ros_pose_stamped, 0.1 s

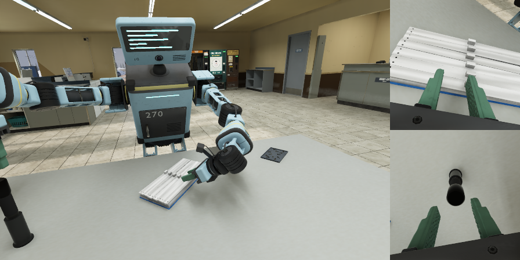R 624 -488 257, 0 0 -100, -10 -100 0, 47. L 546 35 72, -60 -60 -53, -71 70 0, 34. Base. Camera 1173 -84 474, -92 23 -32, 25 97 -4
right_pose: {position: {x: 0.6240, y: -0.4877, z: 0.2573}, orientation: {x: -0.999, y: 0.048, z: -0.001, w: 0.002}}
right_gripper: {position: 0.0471}
left_pose: {position: {x: 0.5460, y: 0.0353, z: 0.0721}, orientation: {x: 0.337, y: -0.807, z: 0.185, w: 0.449}}
left_gripper: {position: 0.0339}
base: {forward: 0.0000, left: 0.0000, turn_left: 0.000}

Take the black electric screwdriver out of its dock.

right_pose: {position: {x: 0.6233, y: -0.4885, z: 0.2493}, orientation: {x: -0.999, y: 0.049, z: 0.003, w: 0.005}}
right_gripper: {position: 0.0604}
left_pose: {position: {x: 0.5460, y: 0.0352, z: 0.0721}, orientation: {x: 0.337, y: -0.807, z: 0.185, w: 0.448}}
